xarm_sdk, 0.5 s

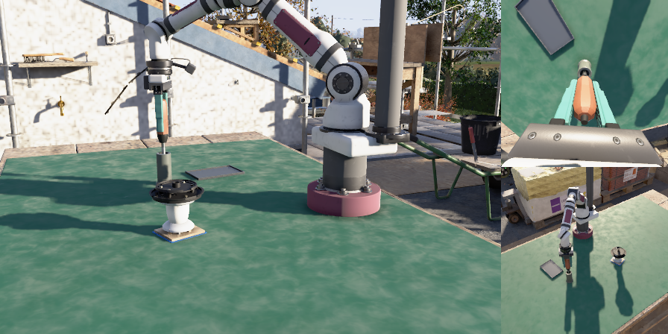R 358 -342 159, 0 0 -100, 46 89 0, 29. Camera 615 1044 391, -33 -91 -24, -94 34 -1
arm.set_servo_cartesian([358.1, -341.9, 159.1, -180.0, 0.3, 152.6])
arm.set_gripper_position(304)

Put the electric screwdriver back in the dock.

arm.set_servo_cartesian([358.9, -341.6, 121.7, -180.0, 0.4, 152.6])
arm.set_gripper_position(0)
